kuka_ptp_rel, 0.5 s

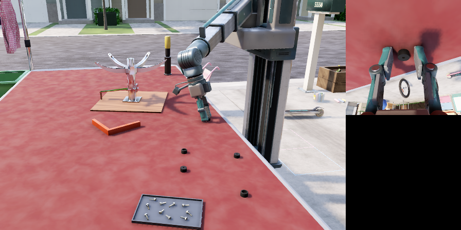R joints -50 75 134 139 19 -78 -101, 441 584 19, -26 18 -95, -54 -84 -1, 32. Torso joints 694. Base. Camera 786 1658 456, -18 -91 -36, -98 20 0

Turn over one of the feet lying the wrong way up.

PTP_REL {A1 -0.06, A2 0.01, A3 1.0, A4 1.0, A5 -0.24, A6 -0.43, A7 0.27}
GRIP(13.3)
